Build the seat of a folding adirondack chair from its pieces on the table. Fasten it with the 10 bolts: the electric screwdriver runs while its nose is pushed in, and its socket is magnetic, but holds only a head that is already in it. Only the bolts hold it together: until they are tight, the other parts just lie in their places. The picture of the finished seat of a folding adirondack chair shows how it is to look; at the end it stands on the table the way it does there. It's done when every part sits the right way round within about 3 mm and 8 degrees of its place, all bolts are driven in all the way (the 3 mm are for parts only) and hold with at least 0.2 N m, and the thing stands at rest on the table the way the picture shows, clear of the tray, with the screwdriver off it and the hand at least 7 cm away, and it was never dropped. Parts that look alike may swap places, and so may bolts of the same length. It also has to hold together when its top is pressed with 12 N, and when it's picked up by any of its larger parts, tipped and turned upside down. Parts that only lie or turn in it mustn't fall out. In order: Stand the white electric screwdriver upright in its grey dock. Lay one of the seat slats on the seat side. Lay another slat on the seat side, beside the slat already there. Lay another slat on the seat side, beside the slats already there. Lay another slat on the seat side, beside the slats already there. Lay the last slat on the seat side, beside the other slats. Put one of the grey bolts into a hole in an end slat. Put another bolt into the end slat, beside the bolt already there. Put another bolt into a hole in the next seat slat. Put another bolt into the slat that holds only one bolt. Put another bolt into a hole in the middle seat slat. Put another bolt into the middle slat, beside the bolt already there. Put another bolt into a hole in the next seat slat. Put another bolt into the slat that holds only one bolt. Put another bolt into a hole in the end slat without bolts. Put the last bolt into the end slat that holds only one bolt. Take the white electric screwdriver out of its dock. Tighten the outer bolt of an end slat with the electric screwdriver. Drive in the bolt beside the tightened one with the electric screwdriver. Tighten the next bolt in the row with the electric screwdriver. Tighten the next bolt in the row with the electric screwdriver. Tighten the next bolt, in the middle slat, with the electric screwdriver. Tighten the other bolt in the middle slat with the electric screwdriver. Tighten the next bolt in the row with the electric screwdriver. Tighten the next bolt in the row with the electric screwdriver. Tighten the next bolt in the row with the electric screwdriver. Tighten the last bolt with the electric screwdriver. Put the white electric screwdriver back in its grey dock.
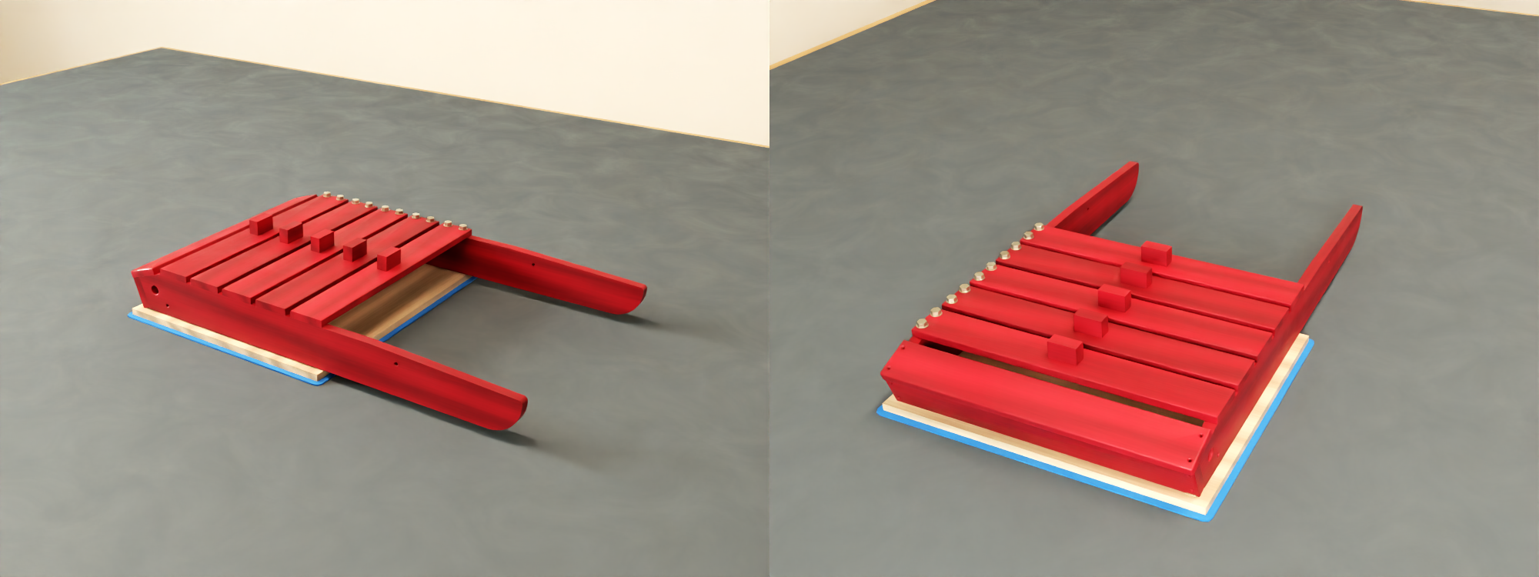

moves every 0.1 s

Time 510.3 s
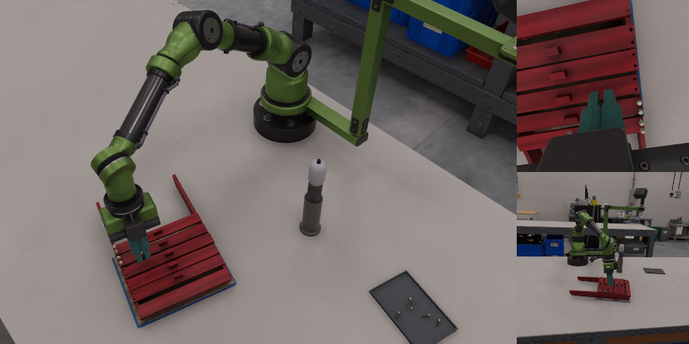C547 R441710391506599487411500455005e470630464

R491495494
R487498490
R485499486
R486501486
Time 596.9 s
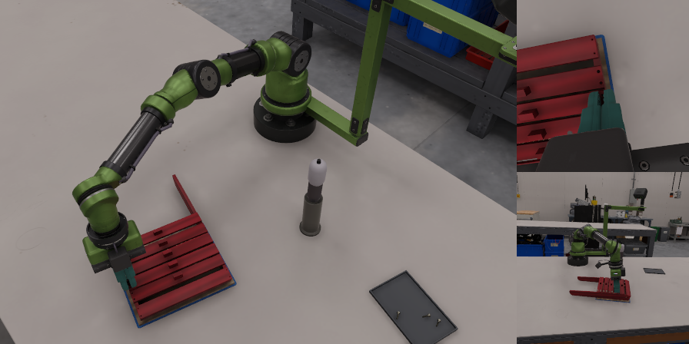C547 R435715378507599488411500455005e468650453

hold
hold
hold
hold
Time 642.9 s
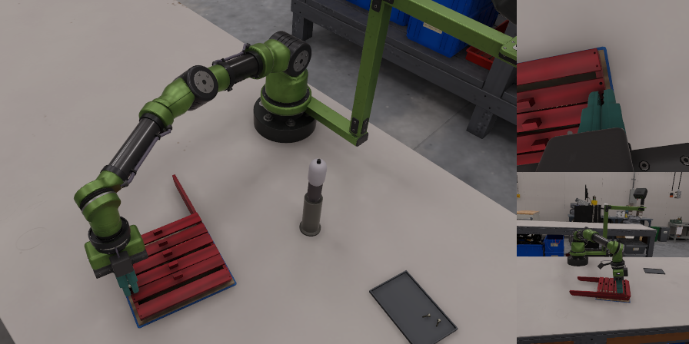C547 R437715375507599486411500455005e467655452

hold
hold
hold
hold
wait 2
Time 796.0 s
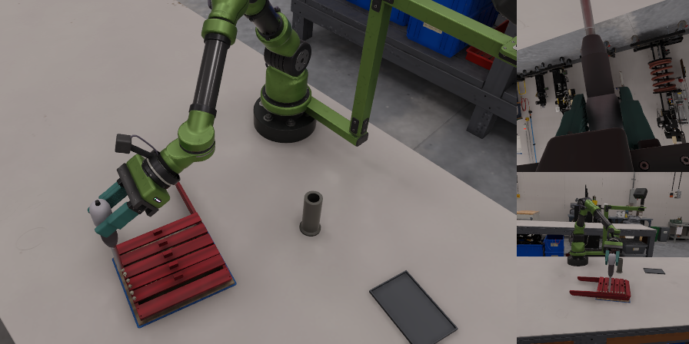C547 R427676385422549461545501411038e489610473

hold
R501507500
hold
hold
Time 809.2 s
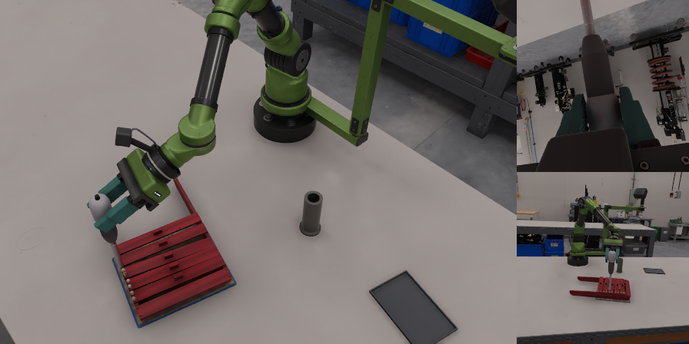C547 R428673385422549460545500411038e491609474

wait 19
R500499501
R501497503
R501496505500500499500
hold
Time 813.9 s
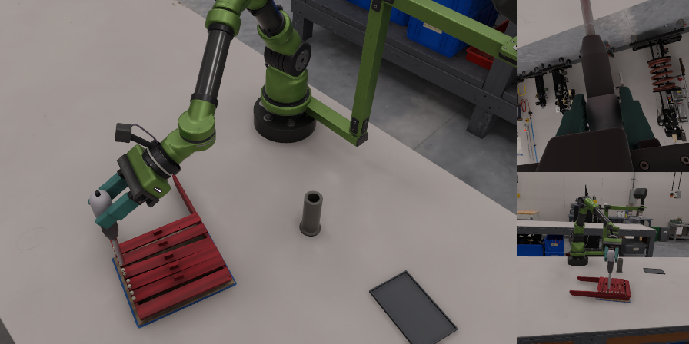C547 R428672386423550460545499411038e492608475

R503503491e495505494
R503503491
R502503493
R501503495
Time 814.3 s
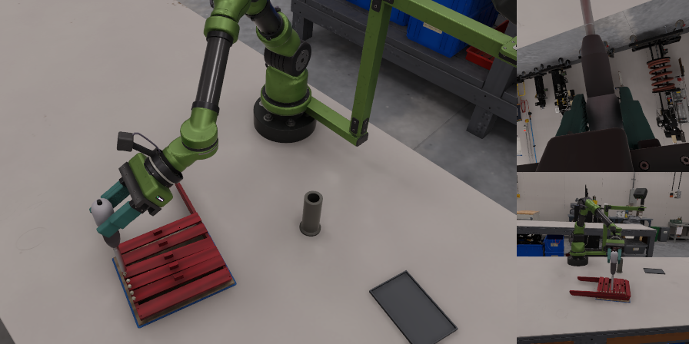C547 R429674383423550460545499411038e490610473

R499503499
R499502500
R500502500
R501502500
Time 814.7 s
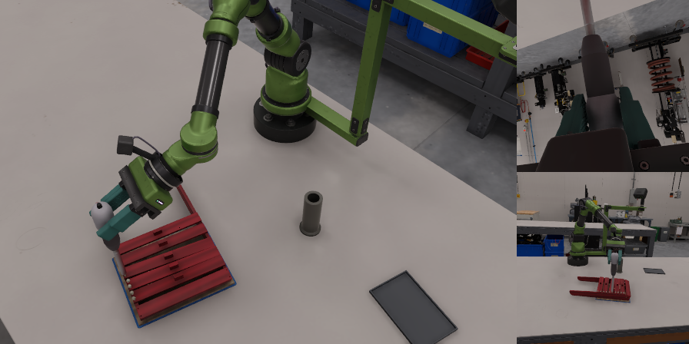C547 R429675382423550460545499411038e490610472

R501502500
hold
R500502499
hold
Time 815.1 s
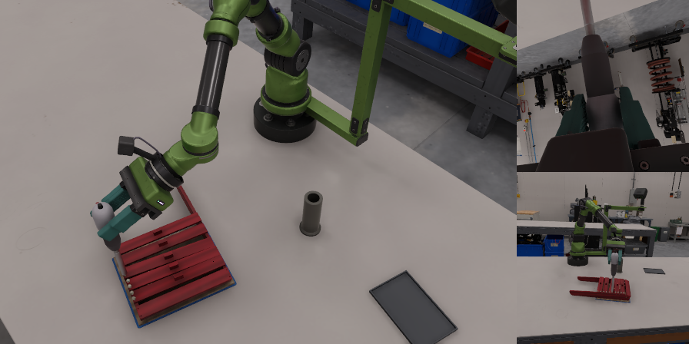C547 R429675382423550460545500411038e490610472

hold
hold
R500503500
hold
R500504500
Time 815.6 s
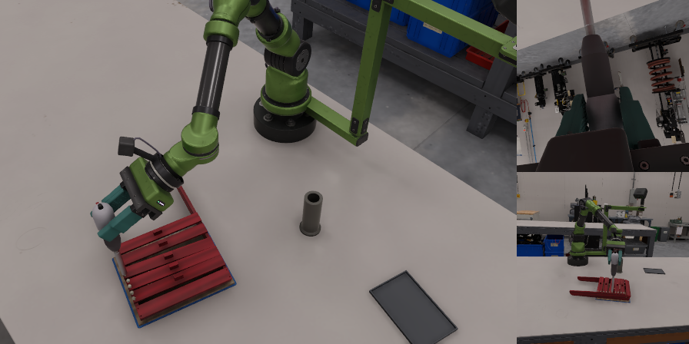C547 R429675382423550460545500411038e490611472

R500505500
R500506500
R500506500
hold
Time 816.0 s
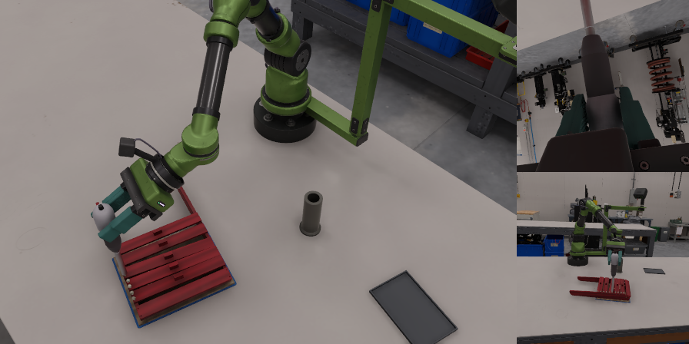C547 R429676382423549460545500411038e490611471

R500506499
hold
hold
R499506500
hold
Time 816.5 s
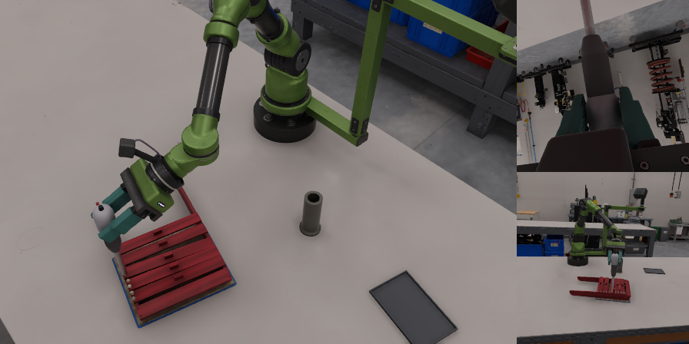C547 R429676382423550460545500411038e490611471

hold
R499507500
hold
hold
hold
hold
R499508500
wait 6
R500508501
hold
R500509500
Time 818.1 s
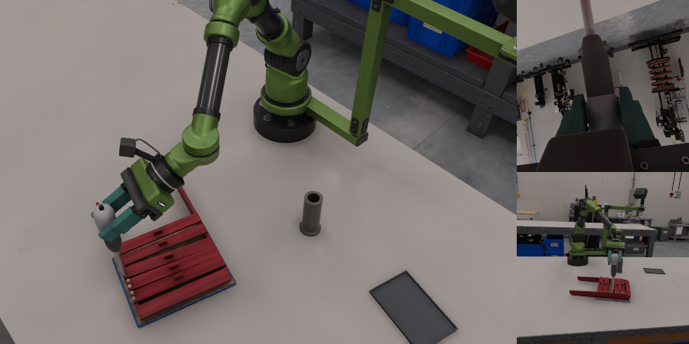C547 R430676382423549460546499411038e490611471

hold
hold
R499508500
hold
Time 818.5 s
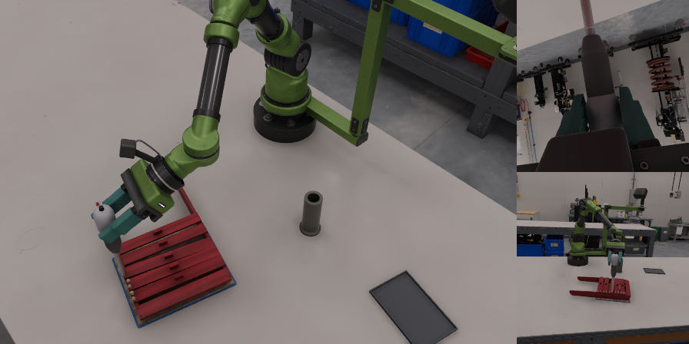C547 R429677382422549460545499411038e490611471

hold
R500508500
R501509500
R500509500
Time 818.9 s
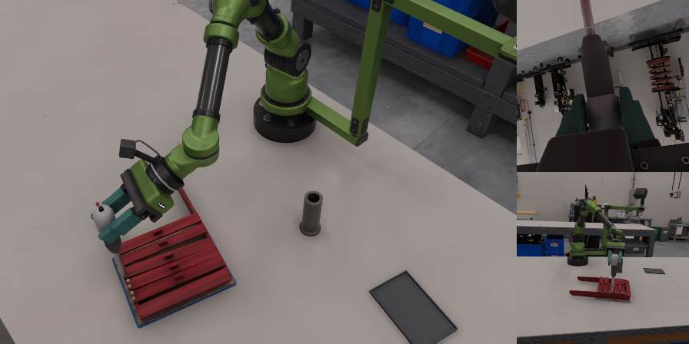C547 R429677382422549460545500411038e490611471

hold
hold
hold
hold
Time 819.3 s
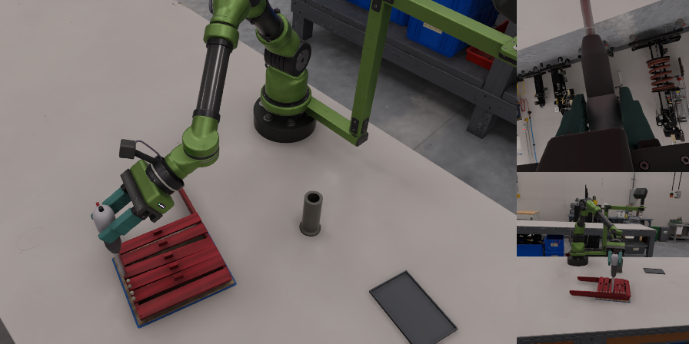C547 R429677382422549460545499411038e490611471

hold
hold
hold
hold
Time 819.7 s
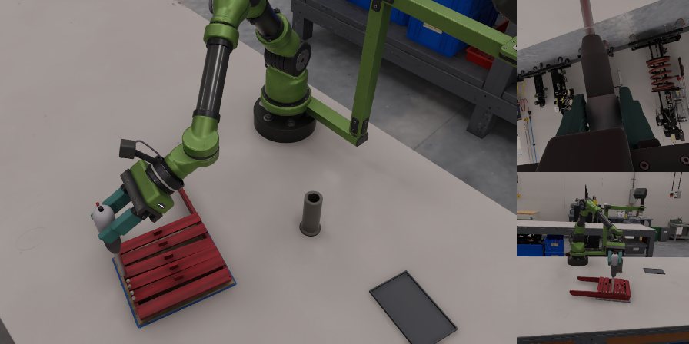C547 R429677382422549460545499411038e490611471

hold
hold
hold
hold
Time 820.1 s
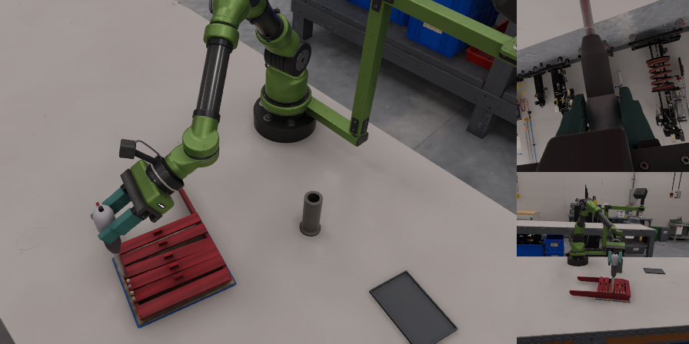C547 R429677382422549460545499411038e490611471

hold
hold
hold
hold
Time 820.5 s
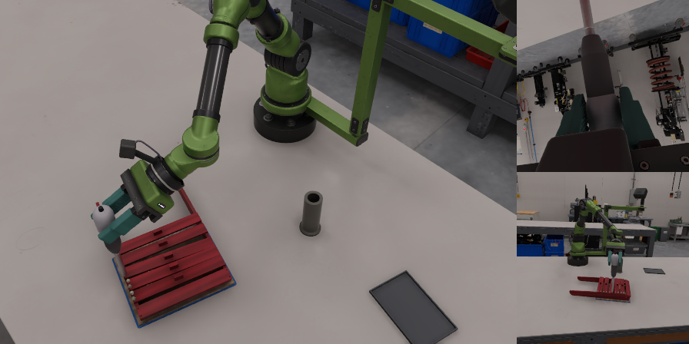C547 R429677382422549460545499411038e490611471

hold
hold
hold
hold
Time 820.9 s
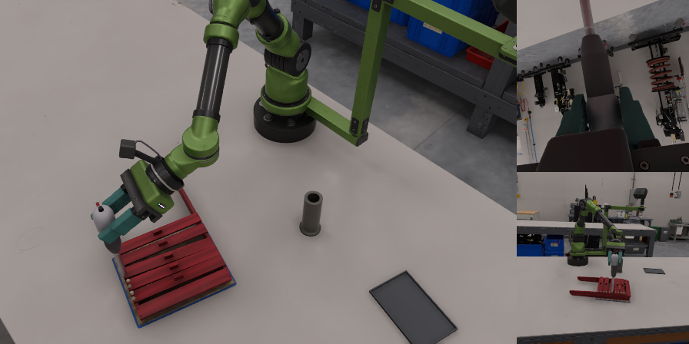C547 R429677382422549460545499411038e490611471

hold
hold
hold
R500505501
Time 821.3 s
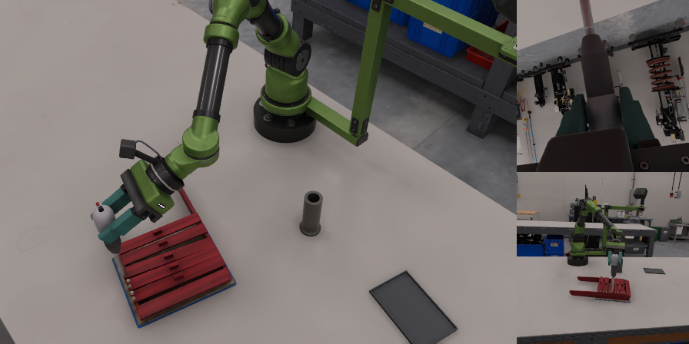C547 R429677382422548460545499411038e490611471

R500501501
R500499501
R500499501501498499500
R500500500501492499500
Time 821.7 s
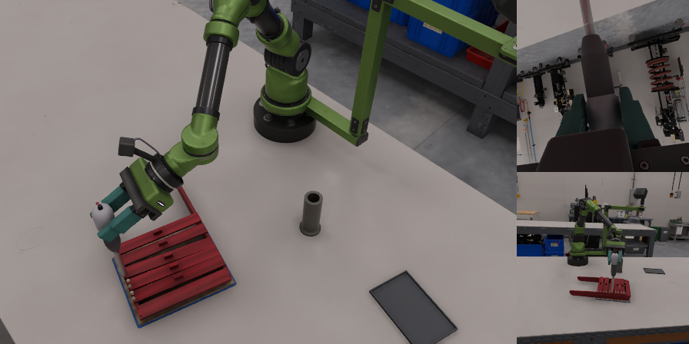C547 R429676382423549459546499411038e490610472

R500500500501489500500
R499500501501499500500
R498500501501512500500
R499500501501518500500
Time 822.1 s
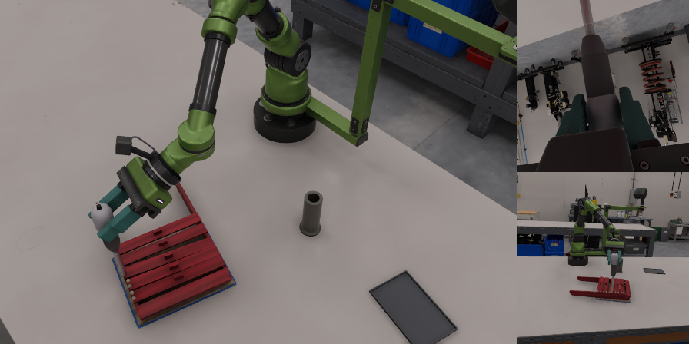C547 R429676382424550459547499412038e490610472

R500500501500515500500
R501500499500501500500
R503500498500488500500
R503500499500482500500
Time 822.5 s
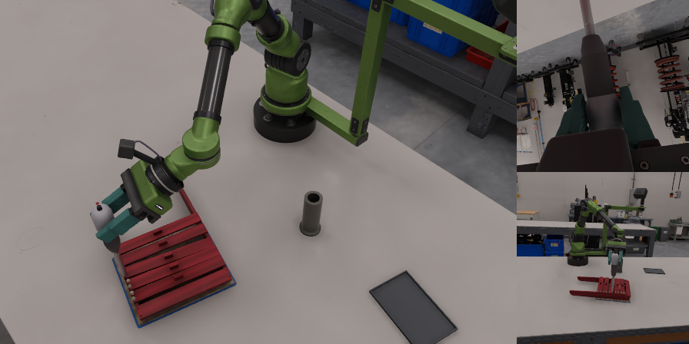C547 R429676382422549462543499410038e490611470

R503501500500485500500
R501500502500498499500
R500500503500510499500
R500501502501510499500
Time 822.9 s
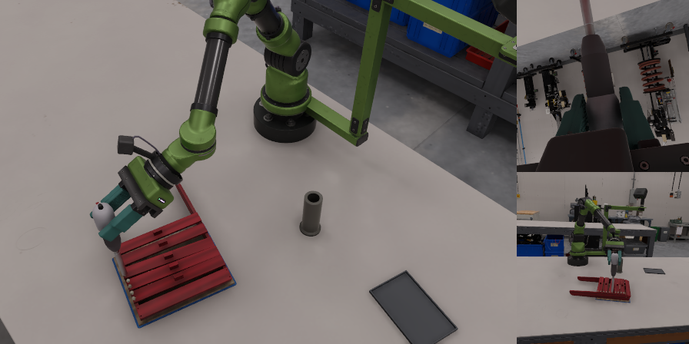C547 R429676382424549457548499412038e490610472

R500501501
R500503501
R500504501
R500505501
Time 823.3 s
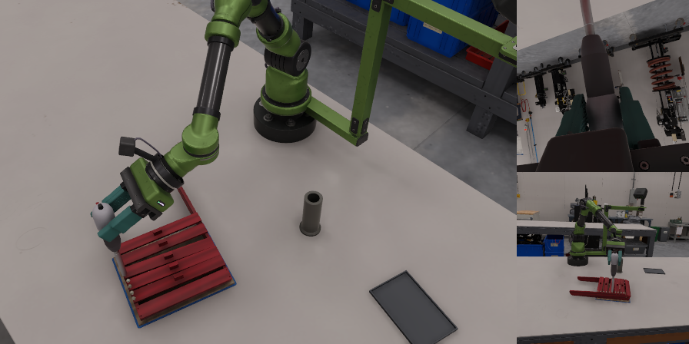C547 R429676382422549460545499411038e490610471

R500506500
hold
R500505501
hold
